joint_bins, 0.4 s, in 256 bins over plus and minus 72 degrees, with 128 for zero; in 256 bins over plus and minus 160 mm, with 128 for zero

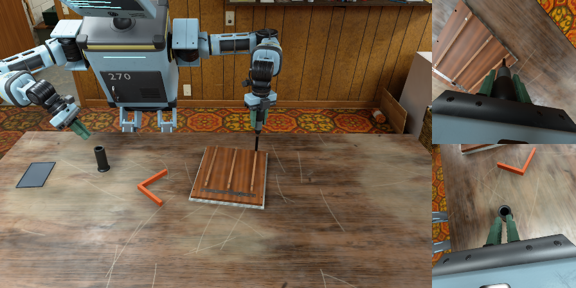R joints 105 54 -80 121 -85 58 -22, 447 -109 916, 6 60 -80, 100 -9 0, 12. L joints 75 96 -47 109 -86 88 -141, 378 536 931, 1 0 -100, -41 91 0, 36. Torso joints 389. Base. Camera 1488 387 1587, -83 -1 -56, -1 100 0

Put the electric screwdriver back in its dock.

134 138 127 127 129 150 122 27 131 121 136 136 128 139 132 0 128 128 128 128
